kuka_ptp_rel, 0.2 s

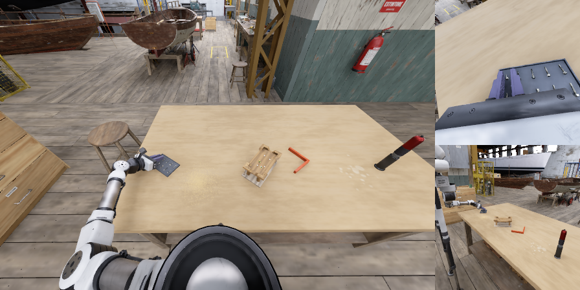R joints -88 63 90 73 60 48 72, 786 334 22, 74 -45 -50, -52 -86 0, 14. Torso joints 645. Base. Head 0 46. Camera 250 0 678, 69 0 -72, 0 -100 0

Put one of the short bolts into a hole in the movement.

PTP_REL {A1 -0.39, A2 0.03, A3 0.33, A4 0.82, A5 0.26, A6 -0.36, A7 -0.47}
